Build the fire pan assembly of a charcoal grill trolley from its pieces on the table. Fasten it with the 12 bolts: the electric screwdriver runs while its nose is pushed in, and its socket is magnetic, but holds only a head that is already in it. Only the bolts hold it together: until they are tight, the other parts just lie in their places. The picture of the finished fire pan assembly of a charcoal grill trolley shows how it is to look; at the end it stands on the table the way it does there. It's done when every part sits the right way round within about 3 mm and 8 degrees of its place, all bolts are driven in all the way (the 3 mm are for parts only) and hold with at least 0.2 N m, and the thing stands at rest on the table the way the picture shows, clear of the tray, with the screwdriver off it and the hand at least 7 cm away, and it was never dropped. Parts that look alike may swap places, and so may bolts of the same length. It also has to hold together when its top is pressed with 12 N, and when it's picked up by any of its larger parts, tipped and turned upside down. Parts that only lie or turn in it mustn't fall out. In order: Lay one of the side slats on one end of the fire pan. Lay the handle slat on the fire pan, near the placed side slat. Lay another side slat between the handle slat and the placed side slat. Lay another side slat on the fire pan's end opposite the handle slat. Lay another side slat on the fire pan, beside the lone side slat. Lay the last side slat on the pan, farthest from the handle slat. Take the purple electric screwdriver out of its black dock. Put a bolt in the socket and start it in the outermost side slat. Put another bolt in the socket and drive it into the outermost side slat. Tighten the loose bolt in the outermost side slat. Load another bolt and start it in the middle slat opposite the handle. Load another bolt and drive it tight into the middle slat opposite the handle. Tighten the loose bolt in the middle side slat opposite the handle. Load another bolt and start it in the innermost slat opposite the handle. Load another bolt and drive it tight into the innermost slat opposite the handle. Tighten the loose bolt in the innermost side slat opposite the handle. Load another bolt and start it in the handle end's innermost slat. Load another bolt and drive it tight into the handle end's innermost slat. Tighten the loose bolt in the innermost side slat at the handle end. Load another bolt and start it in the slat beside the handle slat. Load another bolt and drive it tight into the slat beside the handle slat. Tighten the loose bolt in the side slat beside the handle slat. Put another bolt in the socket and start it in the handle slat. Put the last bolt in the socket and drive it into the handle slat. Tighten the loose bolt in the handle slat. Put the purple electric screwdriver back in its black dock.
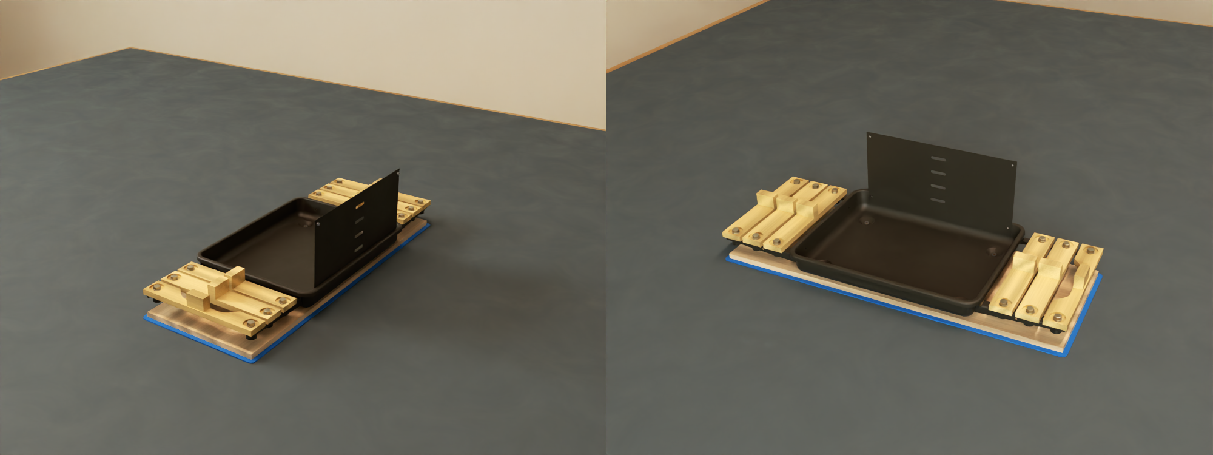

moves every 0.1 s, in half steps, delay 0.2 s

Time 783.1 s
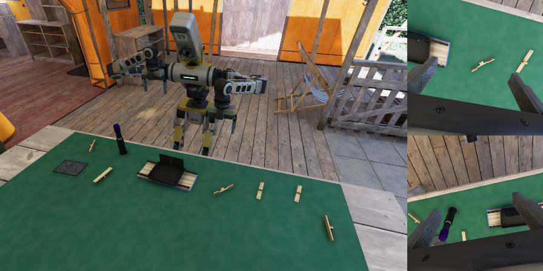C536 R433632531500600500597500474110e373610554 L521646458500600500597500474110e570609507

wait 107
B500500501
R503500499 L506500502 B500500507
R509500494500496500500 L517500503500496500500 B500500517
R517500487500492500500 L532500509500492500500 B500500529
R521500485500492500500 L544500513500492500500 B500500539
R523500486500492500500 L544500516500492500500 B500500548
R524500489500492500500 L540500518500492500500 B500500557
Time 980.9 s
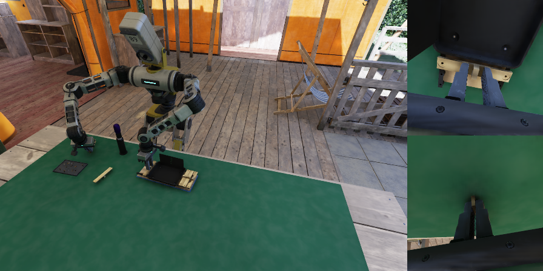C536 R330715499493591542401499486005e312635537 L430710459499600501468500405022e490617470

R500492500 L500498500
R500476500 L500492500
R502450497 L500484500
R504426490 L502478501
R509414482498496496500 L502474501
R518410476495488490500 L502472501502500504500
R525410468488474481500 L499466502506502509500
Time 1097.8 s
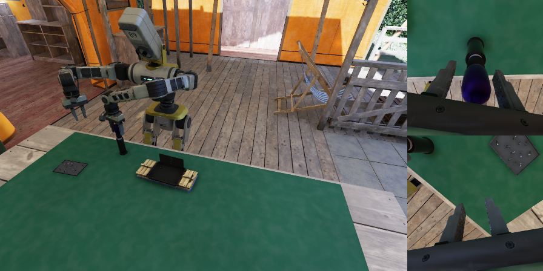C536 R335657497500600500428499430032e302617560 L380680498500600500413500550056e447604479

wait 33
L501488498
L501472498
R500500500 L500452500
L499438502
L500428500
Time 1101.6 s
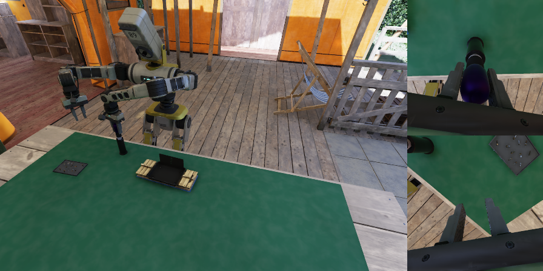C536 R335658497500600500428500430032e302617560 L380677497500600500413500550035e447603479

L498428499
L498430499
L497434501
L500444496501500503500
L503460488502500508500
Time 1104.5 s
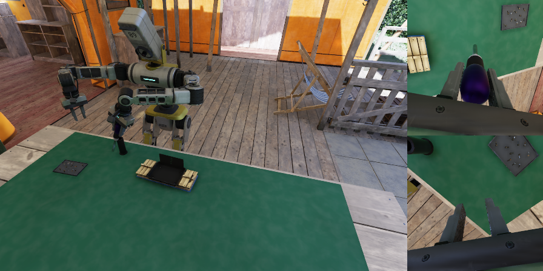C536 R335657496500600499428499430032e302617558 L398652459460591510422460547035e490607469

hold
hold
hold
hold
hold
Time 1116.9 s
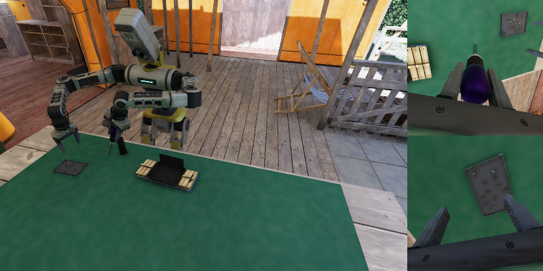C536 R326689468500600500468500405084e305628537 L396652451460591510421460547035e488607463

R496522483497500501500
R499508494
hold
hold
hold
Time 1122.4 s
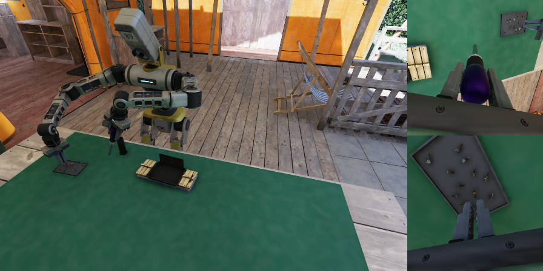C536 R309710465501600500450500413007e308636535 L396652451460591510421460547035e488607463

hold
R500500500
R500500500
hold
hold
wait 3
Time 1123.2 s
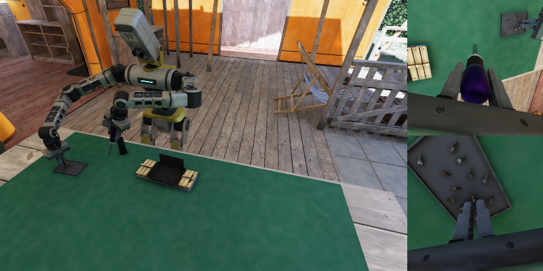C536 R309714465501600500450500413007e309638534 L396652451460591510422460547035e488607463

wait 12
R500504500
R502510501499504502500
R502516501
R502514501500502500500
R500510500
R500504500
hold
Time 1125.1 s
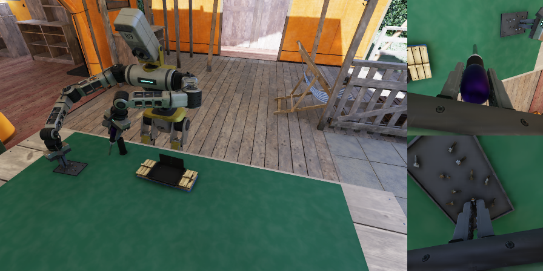C536 R309717465500600500448500414007e310639534 L396652451460591510421460547035e488607463

R500502500500500500503
R500502500500500500503
R500502500500500500492
hold
hold
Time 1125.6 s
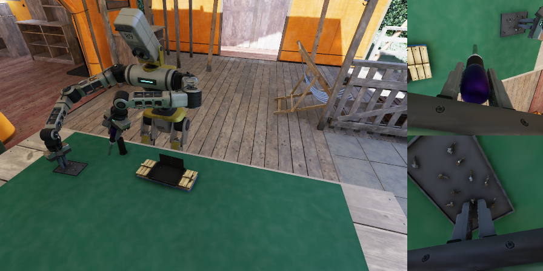C536 R309717465500600500448500415002e310639534 L396652451460591510422460547035e488607463

hold
hold
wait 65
R500500500
R500488500 L503500499
R503472499499498497500 L506502499
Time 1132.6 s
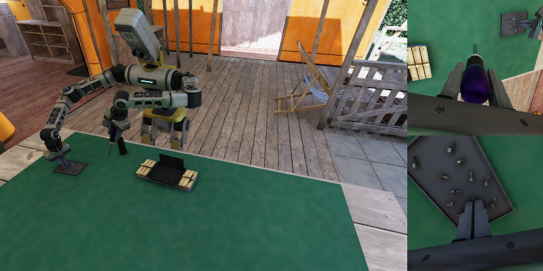C536 R309717465500600500448500415002e310639534 L396652451460591510422460547035e488607463

R514458497497496486500 L508502498
R534454495493492474500 L511504498
R563458490489490462500e489490517 L514504497
R588464487485486453500 L517506496
R601472483483486452500 L518506495
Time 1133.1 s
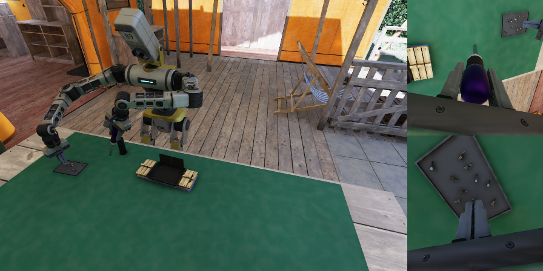C536 R313709464510599497451502413002e308637536 L398653451460591510422460547035e490607463

R606480482483486452500 L515506495
R607486485481488455500 L508506498
R606490489482490458500 L506508499501500503500
R606494489484490462500 L500508500
R605494488484492466500 L497508501
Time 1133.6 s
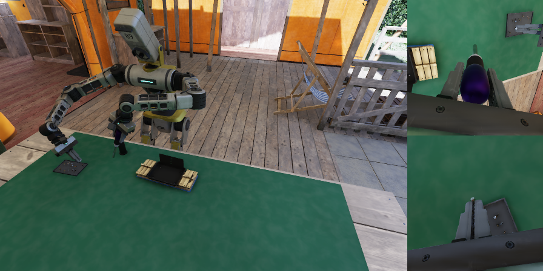C536 R336702460548587487463506407002e308641539 L402655450460591510422460547035e493608464

R600492488486494470500 L494508501
R596492490487496475500 L494508501
R592492489490496482500 L496510502
R586492488495498490500 L497510501
R567492491 L497506501
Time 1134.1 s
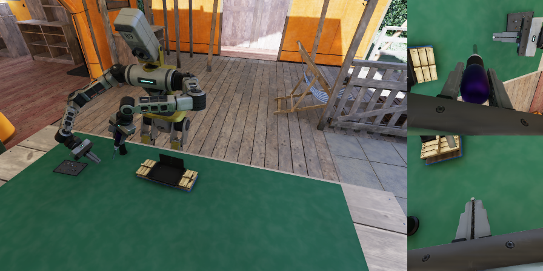C536 R367700457575562479472502404002e313651537 L401658450459590511422459547035e493610463

R545494496 L497504501
R522496499 L499502502
hold
hold
hold
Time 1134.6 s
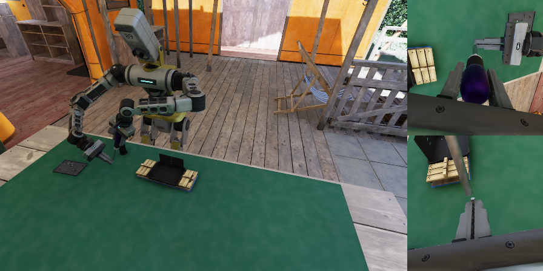C536 R383698454578558479473501404002e317653533 L400660450459590511422459547035e493611463

hold
hold
hold
hold
R500498500
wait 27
L500500500
L498506496
L498510496501500503500
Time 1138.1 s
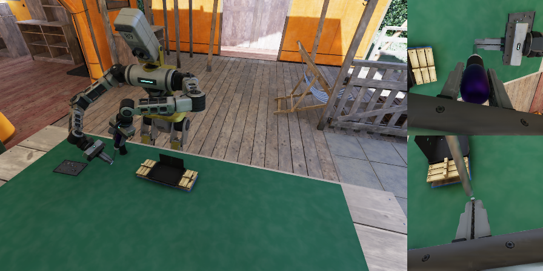C536 R383698455578558479473501404002e317653533 L400660450459590511422459547035e493611463

L497508498
L497504501
R500500500 L497504501
L497504501
hold
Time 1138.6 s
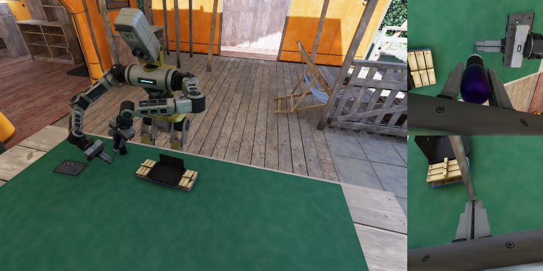C536 R383698455578558479473501404002e317653533 L400662450458590511422458547035e492612463

L499502502
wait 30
L499502502
L500504504
L500504507
L500506507
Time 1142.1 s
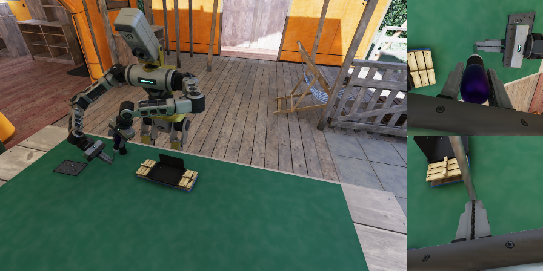C536 R383698455578559479473501404002e317653533 L399662450458590511422458547035e492612463

L496506502
L494508498
L491508499
L492508502
L493508503
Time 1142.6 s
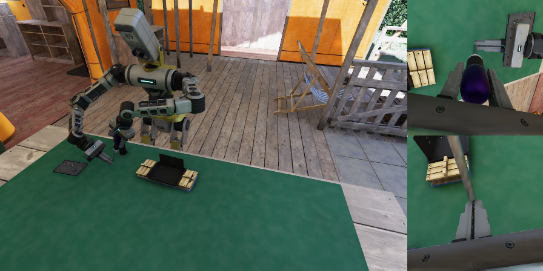C536 R383698455578559479473501404002e317653533 L399663450458590511422458547035e492613463

hold
L496506502
L497506501
L500502500
L503496499
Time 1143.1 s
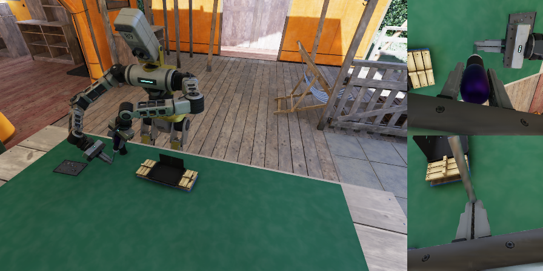C536 R383699455578559479473501404002e317653533 L398664450458590511422458547035e491613463

L500496500
hold
L497500501
hold
hold
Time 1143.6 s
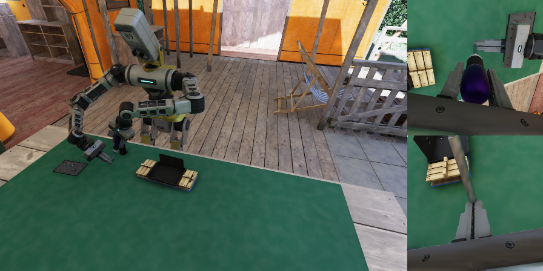C536 R383698455578559479473501404002e317653533 L399663450458590511422458547035e491613463

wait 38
R503500499499500497518
hold
R499502502500500500500
R488494504e491488504 L506486499
R477486507 L512472496500500500500
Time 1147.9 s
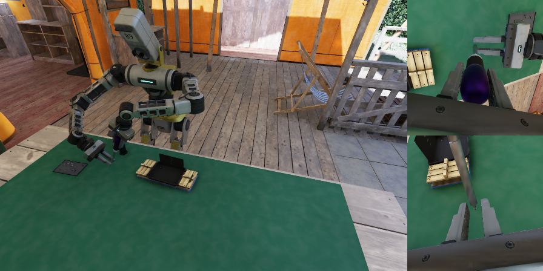C536 R383698454579558479473501404020e317654533 L399663450458590511422458547035e491613463

R466478509500498504500 L523470498498500489500
R456476513495496511489 L534482498494500475500
R439478514489488524500 L548504499490500460500
R420486514487478539500 L560528502485500448500
R412496513486470548500 L554542504487500454500
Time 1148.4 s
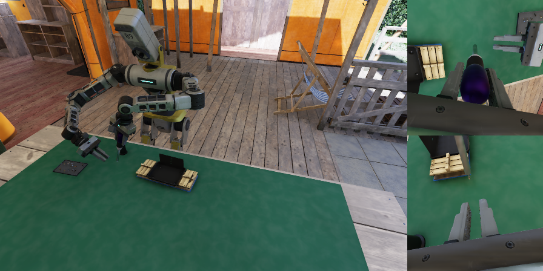C536 R375693457575562479476496403007e313649536 L405659449470595508418470548035e492608463

R407506512486466552500 L539546506491500469500
R405514511489462555500 L521542504498500485500
R404518510492460554500 L506532502
R405526511496458552500 L500516500500500500500
R405534511500458552500 L499506502
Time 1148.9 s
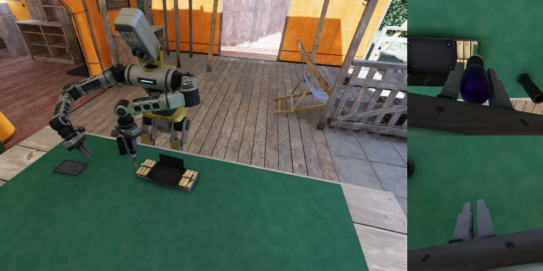C536 R350694460544589488512481403008e308639537 L415670450500600500413500549035e486605463

R409542509502460549500
R414550505505462544500
R435554502505472529500
R461554501503488514500
R482546503
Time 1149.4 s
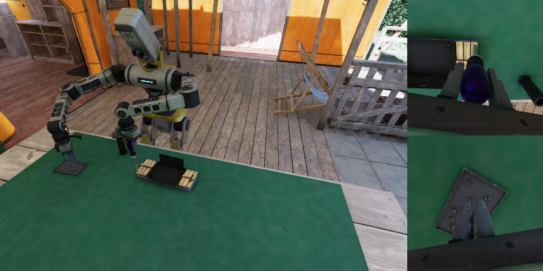C536 R325705463504600499553497415008e309636533 L415672450500600500413500549035e486606463

R496534500
R501518498
R500508500
R500502500500498500500
hold
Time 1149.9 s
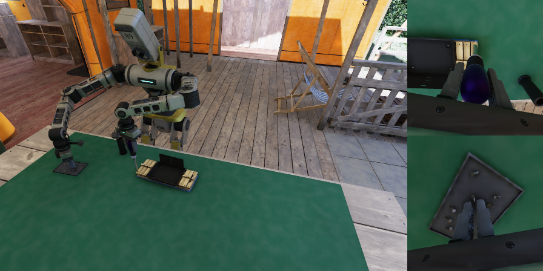C536 R322714463501600500555500417008e311639532 L415672450500600500413500549035e486606463

hold
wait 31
R502504501500502500500 L502500501
R503510502 L503500499
R503512502 L503502499
R502510501
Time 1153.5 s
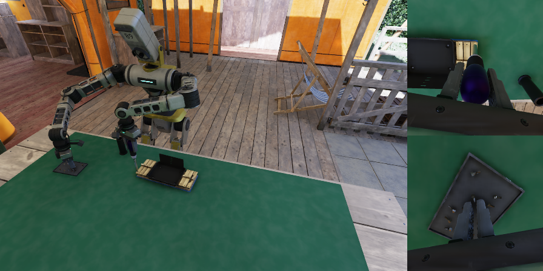C536 R322715463501600500556500417008e311639531 L415672450500600500413500549035e486606463

R502506501 L500502500
R500502500499500502503 L501502498
R500500500499500502503 L500504500
R500500500500502500489
L499502502
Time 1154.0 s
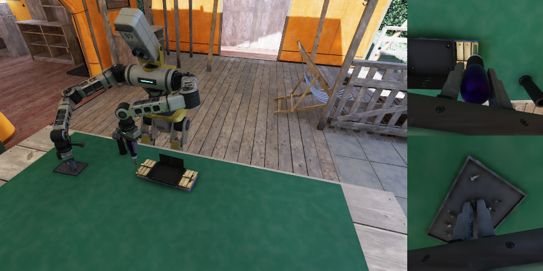C536 R322717463500600500555500417011e312640531 L416673450500600500413500549035e486607463

hold
hold
hold
hold
hold
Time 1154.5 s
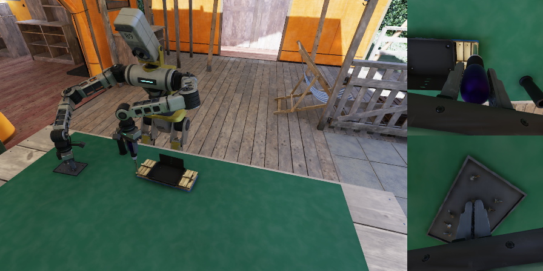C536 R322717463500600500554500416002e312640531 L416673450500600500413500549035e486607463

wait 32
L500502500
L500504500
L499504502
hold
L498502503
L499502502500500500500
hold
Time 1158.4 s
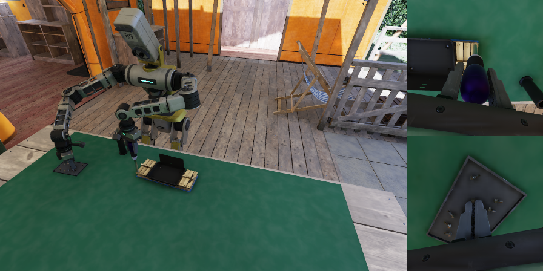C536 R322717463500600500554500416002e312640531 L415674450500600500413500549035e486608463

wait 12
L500502500
hold
hold
hold
hold
hold
hold
L501500498
hold
L501502498
L499502497
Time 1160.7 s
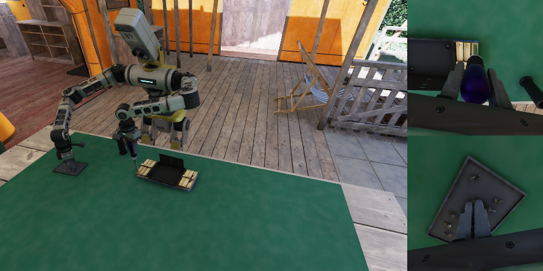C536 R322717463500600500554500416002e312640531 L415674450500600500413500549035e486607463

L500502496
R500502500
L501502498
L500502500
hold
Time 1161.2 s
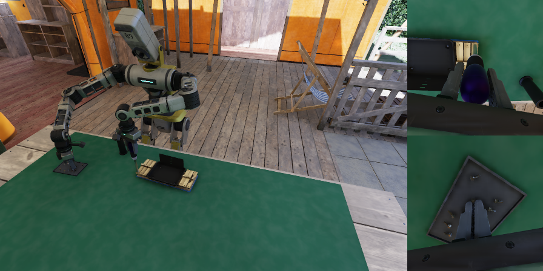C536 R322717463500600500554500416002e312640531 L415674450500600500413500549035e486608462

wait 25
R500500500
R500490500 L500504500
R500474500499500497500 L500508500
R513458499497510486500 L502510501e497498501
R528450494495524473500e485482516 L502512501
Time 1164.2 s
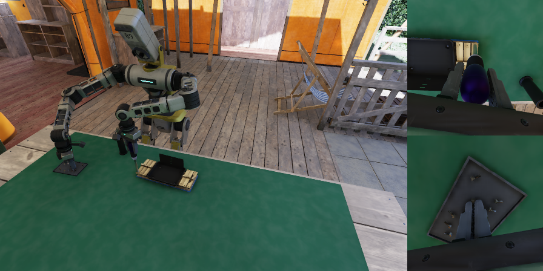C536 R322717463500600500554500416002e311640532 L415674450500600500413500549035e486608462

R550454492496536462500 L502512501
R572464487498542454500
R587478486502544449500
R591482487504544448500
R596486487507542448500 L500510500
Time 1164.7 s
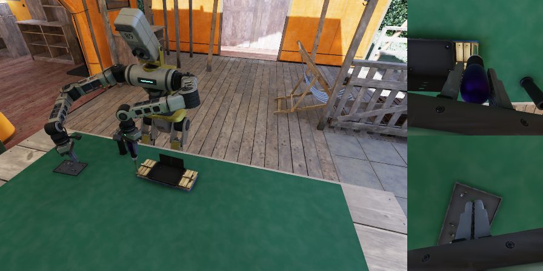C536 R331705462522597494535487407002e308638535 L415675451499600499413500549035e486607463

R602490489511538445500
R605492488513532449500
R603490487513528454500 L503510499
R600488485511520464500
R594490486508512477500
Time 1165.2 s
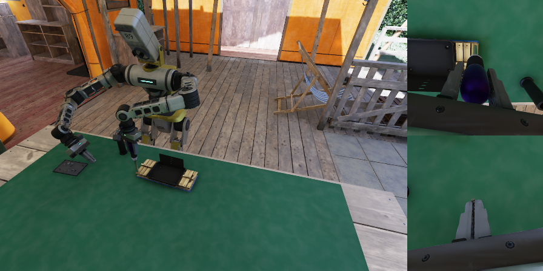C536 R360701458565574483486490402002e311646537 L415675450500600499413500549035e485607463

R576492489505506489500 L500506500
R552494493 L500502500
R527494495 L502500501
R508498498498500499500 L503500499
L503500499
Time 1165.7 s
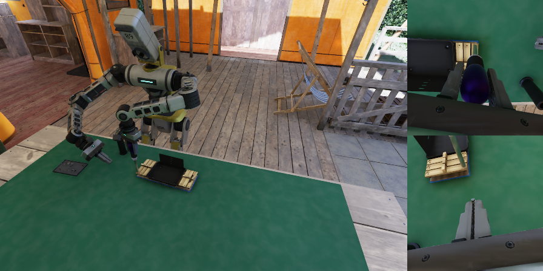C536 R382698455576562480474500403002e316652533 L415675450500600500413500549035e486607463

hold
R500500500
hold
hold
L500502500
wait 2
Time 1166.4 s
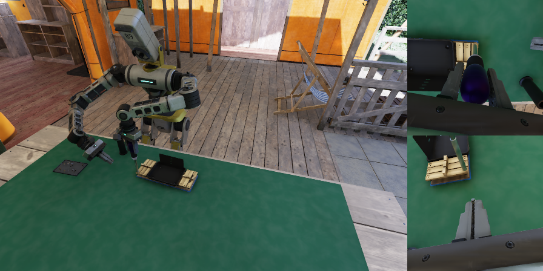C536 R383698455576561479474499403002e316652533 L416674450499600500413499549035e486607463

hold
L500498500
L501494498
L500492500
L500490500
L500488500
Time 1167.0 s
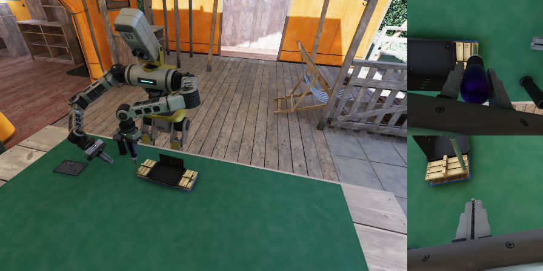C536 R383698455576561479474500403002e316652533 L416674450499600500413500549035e486607463

L500492500
hold
hold
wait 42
L497490501
L496474500501500506500
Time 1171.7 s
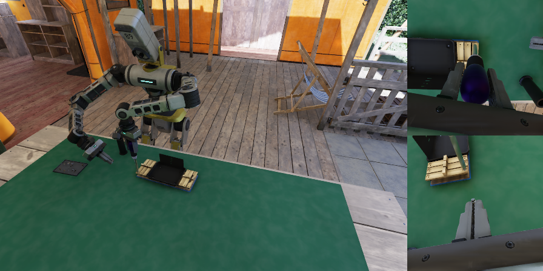C536 R383698455576561479474499403002e316652533 L416673450500600500413500549035e486606463

L487458499504500517500
L473444497507500533500
L459442498511500542500
L450446497512500545500
L452464498509500539500
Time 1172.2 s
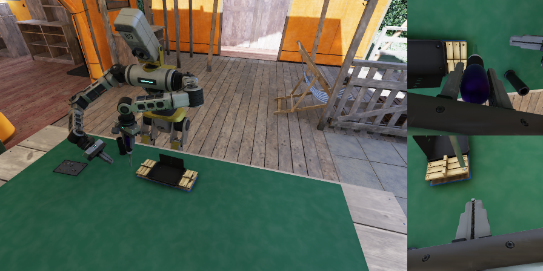C536 R383698455576561479474499403002e316652533 L411663450482598504415483549035e490605463

L463490498506500525500
L474510500502500511500
L482518503
L489518502
L494512501
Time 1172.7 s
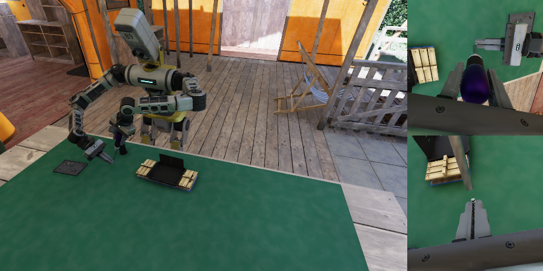C536 R383698455576561479474499403002e316652533 L401659450459591510422460547035e493610463

R500498500 L497506501
L497504501
L497502501
L499502502
L499502502
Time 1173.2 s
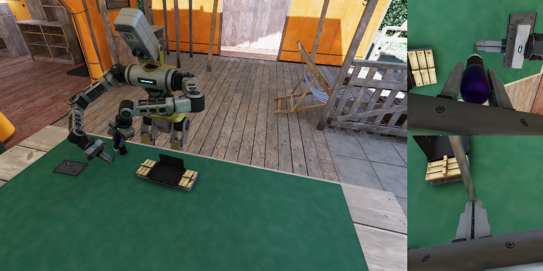C536 R383698455576561479474499403002e316652533 L399662450459591510422460547035e492612463

hold
hold
hold
hold
hold
hold
hold
hold
hold
hold
hold
hold
hold
hold
hold
L499502502
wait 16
L496502502
L495502504
L494502506501500503500
hold
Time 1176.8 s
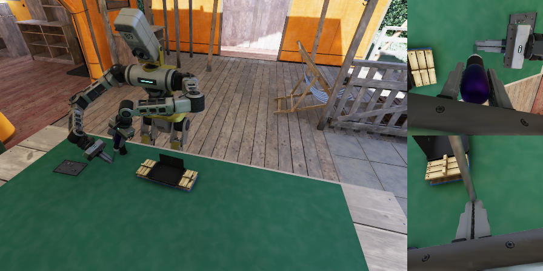C536 R383698455576561479474499403002e316652533 L399662450459591510421460547035e491612463

L497506501
L497508501
L494508501
L494508501
L494508501
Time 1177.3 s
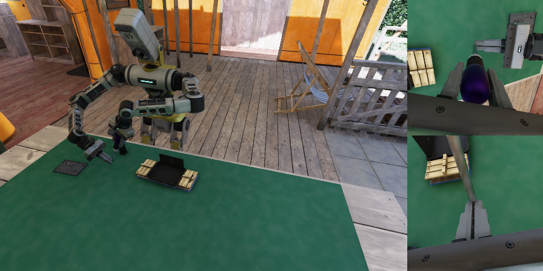C536 R383698455576562479474500403002e316652533 L399662451459591510422459547035e491612463

L496508502
hold
hold
L500498500
L500494500
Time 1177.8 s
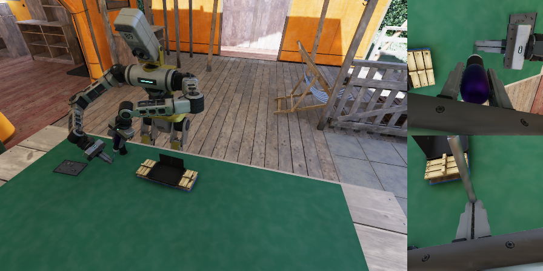C536 R383698455576562479474499403002e316652533 L398663451459591510422460547035e491612463

L500496500
hold
hold
hold
hold
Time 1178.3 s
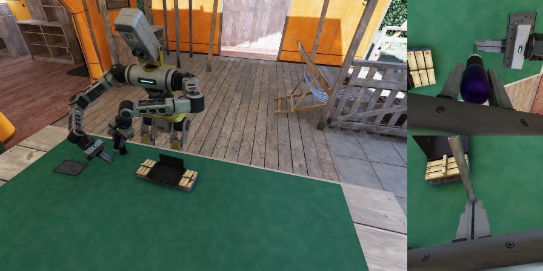C536 R383698455576561479474499403001e316652533 L399662450459591510422460547035e491612463

hold
hold
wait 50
R503500499501500498519
hold
L497498501
